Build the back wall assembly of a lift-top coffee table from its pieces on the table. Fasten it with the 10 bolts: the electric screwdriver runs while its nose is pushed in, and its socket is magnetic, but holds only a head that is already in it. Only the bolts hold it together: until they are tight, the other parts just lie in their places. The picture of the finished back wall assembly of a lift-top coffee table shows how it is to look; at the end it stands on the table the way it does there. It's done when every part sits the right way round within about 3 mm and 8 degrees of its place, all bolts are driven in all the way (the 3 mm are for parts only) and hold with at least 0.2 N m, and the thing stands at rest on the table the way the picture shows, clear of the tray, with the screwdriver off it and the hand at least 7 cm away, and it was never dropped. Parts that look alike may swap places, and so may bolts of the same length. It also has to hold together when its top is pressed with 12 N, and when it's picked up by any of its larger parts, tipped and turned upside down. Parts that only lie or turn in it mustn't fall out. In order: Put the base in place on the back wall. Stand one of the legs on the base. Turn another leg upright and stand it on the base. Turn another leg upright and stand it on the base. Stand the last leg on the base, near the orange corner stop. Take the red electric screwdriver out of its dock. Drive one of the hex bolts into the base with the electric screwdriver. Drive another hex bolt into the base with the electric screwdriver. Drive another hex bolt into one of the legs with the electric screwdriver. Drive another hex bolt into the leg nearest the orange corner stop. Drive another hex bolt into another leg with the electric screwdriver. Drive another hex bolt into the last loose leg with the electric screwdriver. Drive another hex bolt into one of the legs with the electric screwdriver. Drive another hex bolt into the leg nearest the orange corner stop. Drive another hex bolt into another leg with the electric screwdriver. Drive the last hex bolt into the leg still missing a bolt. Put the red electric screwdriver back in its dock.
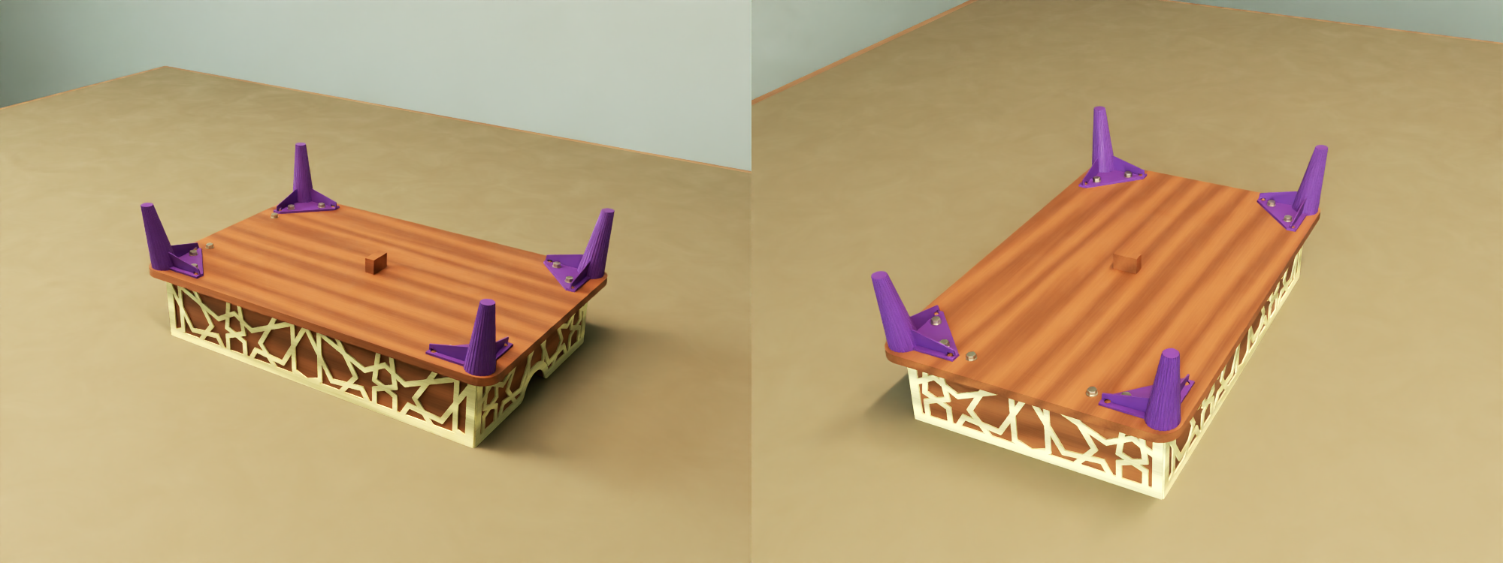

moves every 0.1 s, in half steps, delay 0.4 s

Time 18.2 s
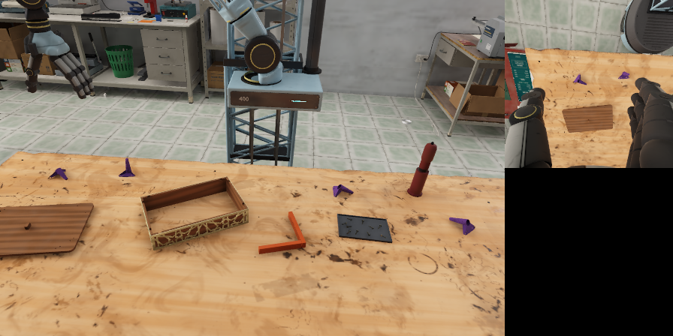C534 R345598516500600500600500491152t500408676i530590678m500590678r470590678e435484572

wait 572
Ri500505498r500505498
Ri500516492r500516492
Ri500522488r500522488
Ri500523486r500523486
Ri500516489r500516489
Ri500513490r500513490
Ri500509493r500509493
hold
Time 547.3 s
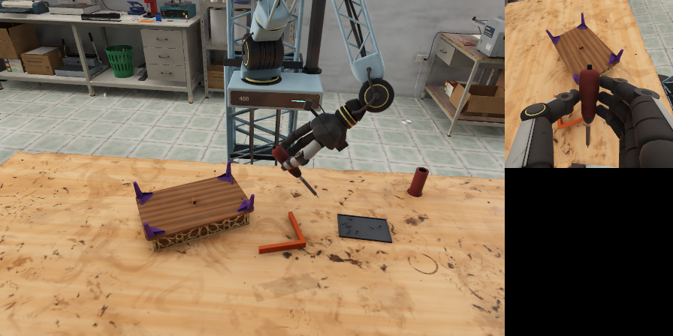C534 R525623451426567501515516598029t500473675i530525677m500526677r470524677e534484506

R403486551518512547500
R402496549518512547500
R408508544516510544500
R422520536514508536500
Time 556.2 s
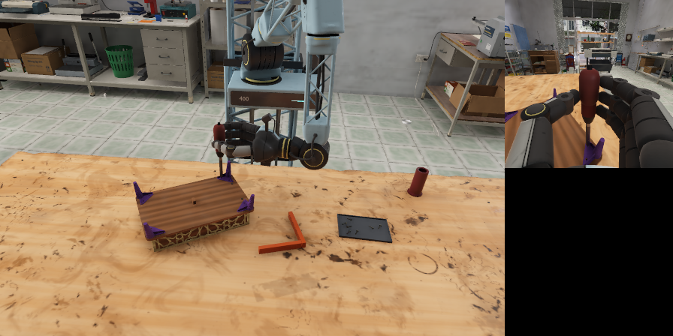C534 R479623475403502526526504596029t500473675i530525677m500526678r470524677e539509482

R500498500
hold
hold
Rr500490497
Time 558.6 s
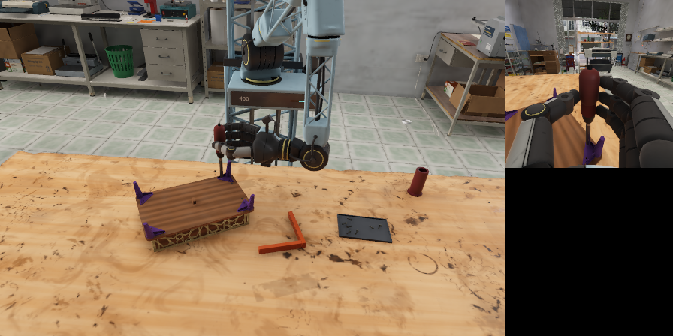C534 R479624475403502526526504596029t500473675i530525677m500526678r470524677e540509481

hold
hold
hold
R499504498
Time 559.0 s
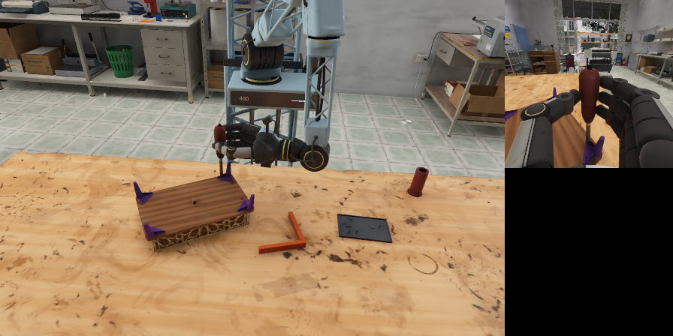C534 R480624475403502526526504596029t500473675i530525677m500526678r470524678e540510481

hold
hold
R499504498
hold
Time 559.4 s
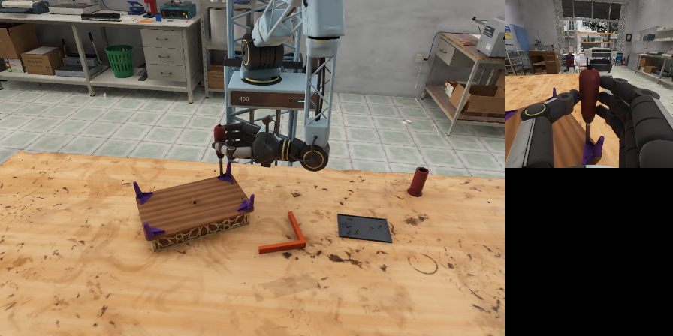C534 R480624475403502526526504596029t500473675i530525677m500526678r470524678e540510481

hold
hold
hold
R500504500
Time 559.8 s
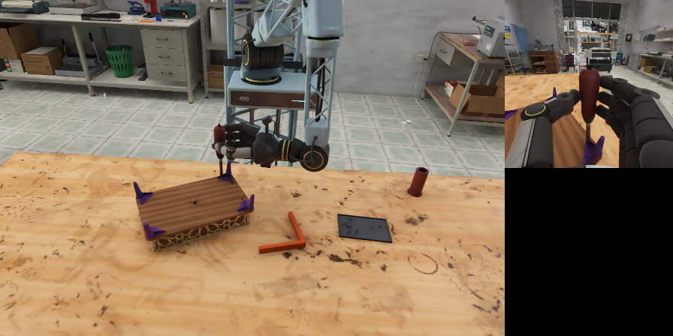C534 R479625475403502526526504596029t500473675i530525677m500526678r470524678e540510481

hold
hold
R502504499
hold
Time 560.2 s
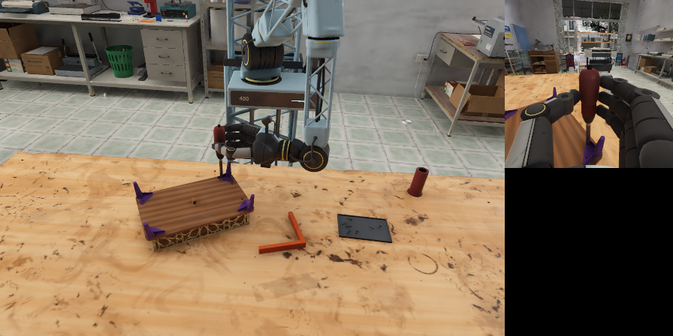C534 R479625475403502526526504596029t500473675i530525677m500526678r470524678e540510481

R500504500
hold
R500504500
hold
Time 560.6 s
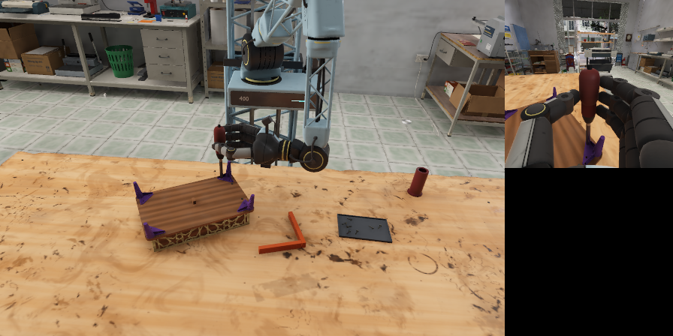C534 R480625475403502526526504596029t500473675i530525677m500526678r470524678e540510481

hold
hold
R500504500
hold
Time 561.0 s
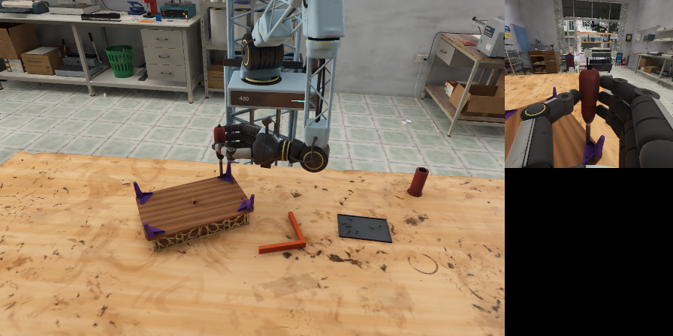C534 R480625475403502526526504596029t500473675i530525677m500526678r470524678e540510481

hold
R500504500
hold
R500506500
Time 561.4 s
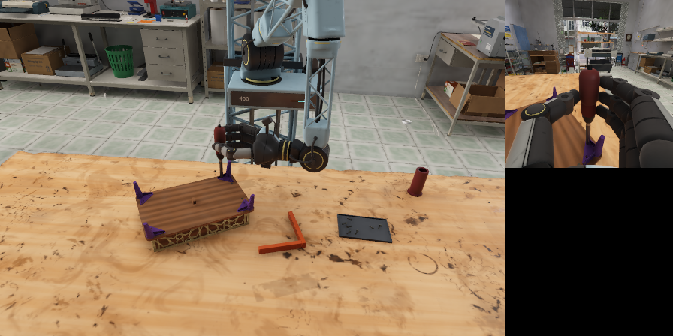C534 R480625475403502526526504596029t500473675i530525677m500526678r470524678e540510481

hold
hold
Ri500488496m500488496r500488496
R500504500
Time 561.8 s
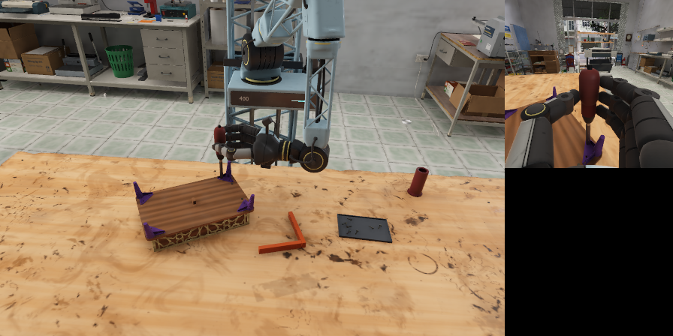C534 R480625475403502526526504596029t500473675i530525677m500526678r470524678e540511481

hold
hold
hold
hold
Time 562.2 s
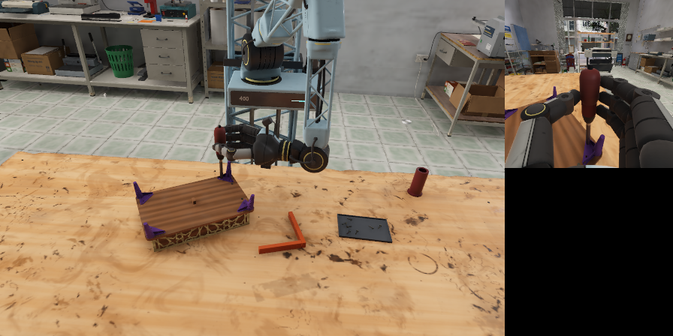C534 R480625475403502526526504597029t500474675i530526678m500526678r470524678e540511480

hold
R500506500
hold
hold
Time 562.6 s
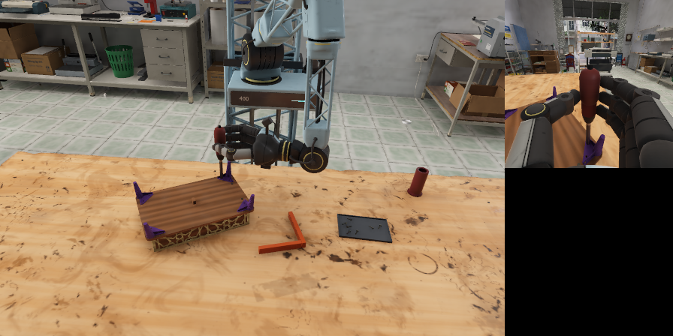C534 R480626475403502526526504596029t500474675i530525677m500526678r470524678e540511480

hold
hold
hold
hold
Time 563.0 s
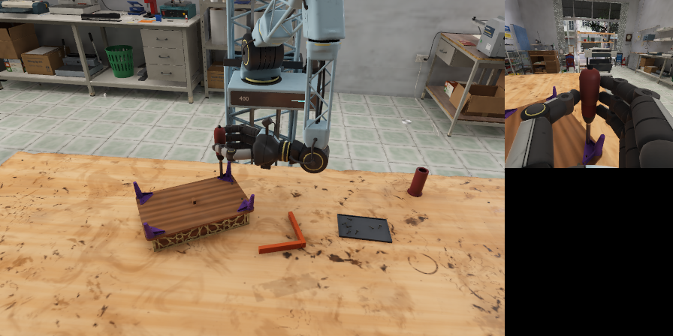C534 R480626475403502526526504596029t500474675i530525677m500526678r470524678e540511480

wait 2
R500502500
R498498501
R498496496505500497500
R497498490512500496500
R495500482520500494500
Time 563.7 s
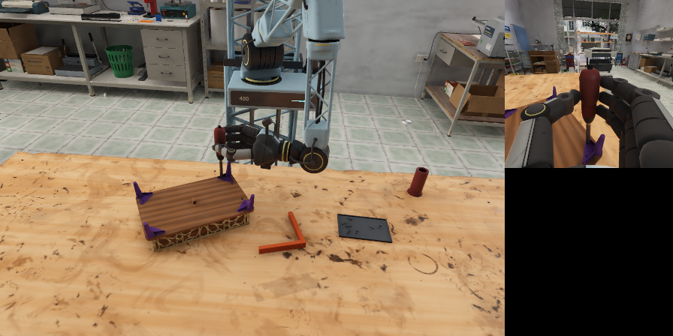C534 R480626475403502526526504596029t500474675i530525677m500526678r470524678e540511480

R493504474526500493500
R491506471528500492500
R490508469529500491500
R490508469529498491500
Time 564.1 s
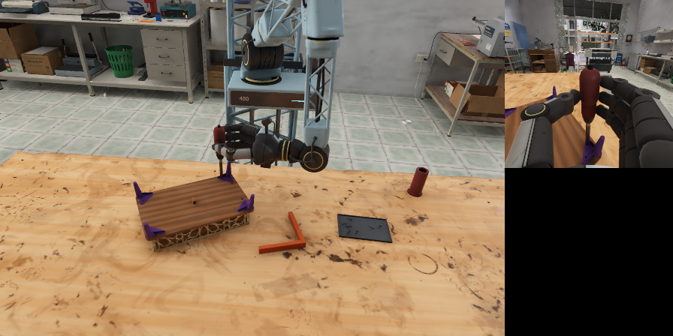C534 R479625474403502526526501597029t500474675i530526677m500526678r470524678e539510481

R491508471529498491500
R493510474526500493500
R495510478521500496500
R496508484514500497500
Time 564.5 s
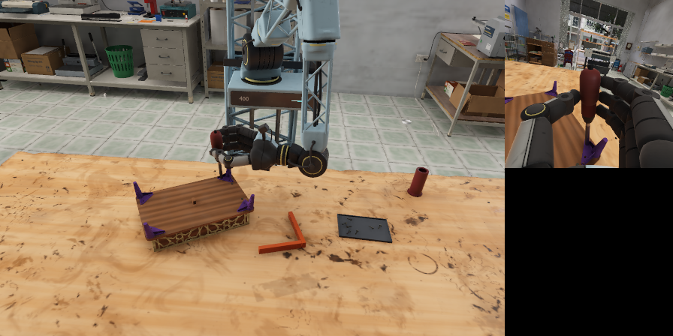C534 R478625469404502526526482595029t500474675i530526677m500526678r470524678e536512478

R498504492
R498500496
R498496496
R498490496
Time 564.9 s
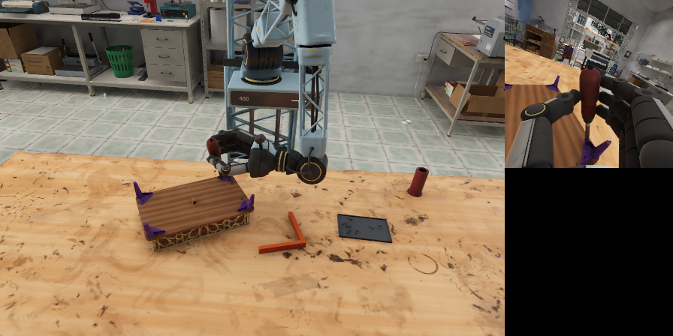C534 R476627463404502527524465591029t500474675i530526677m500526678r470524678e533515476

R497482495
R498478492
R497478490
R498484492
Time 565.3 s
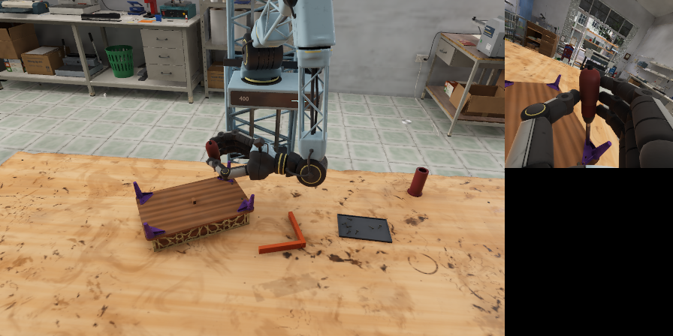C534 R476627461404502527524462589029t500473675i530525677m500526678r470524678e533515475

hold
R500498500
hold
hold
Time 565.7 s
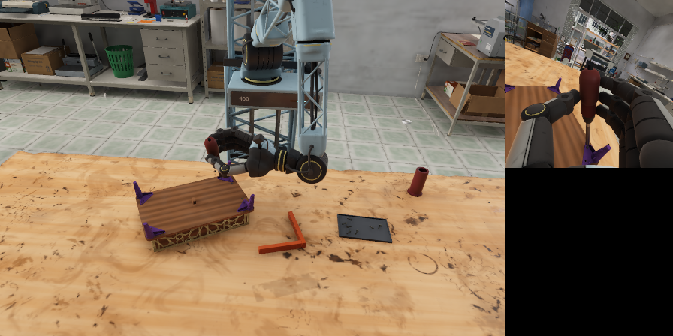C534 R475624460404502526524462589029t500473675i530525677m500526678r470524678e532512477

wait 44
Rm500488496
hold
hold
Rt500518494
hold
hold
Rm500489497r500490497
